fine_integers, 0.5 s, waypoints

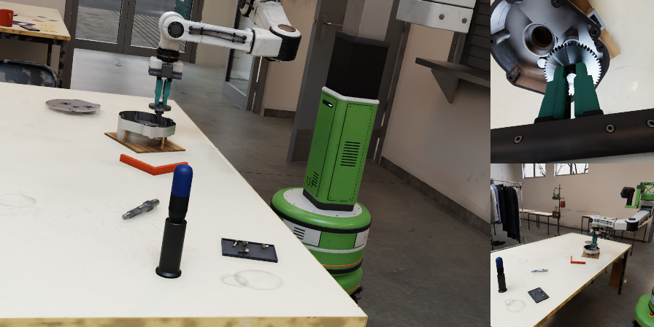R 681 300 139, 1 0 -100, -100 9 -1, 11. Base. Camera 1095 2284 553, -33 -91 -27, -94 29 17
68149,30044,13934,-21097,23175,-195,1143,0,0,0

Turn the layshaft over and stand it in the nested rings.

68177,29940,12759,-21087,23158,-326,0,2,-9,0
